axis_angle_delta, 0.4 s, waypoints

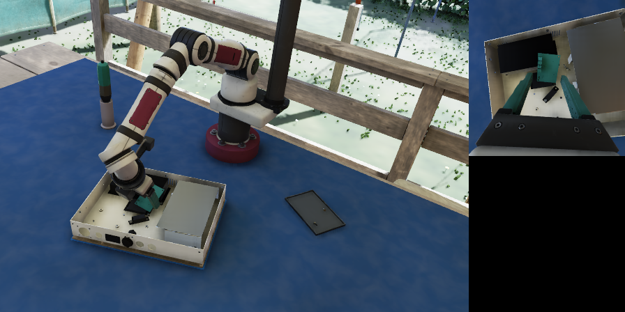R 397 -5 60, -46 -19 -87, -12 98 -15, 59. Camera 969 546 768, -71 -39 -58, -54 84 9

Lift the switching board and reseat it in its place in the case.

position: -0.8 -0.3 -1.7; rotation: 0.65 -0.11 -0.75 0.7
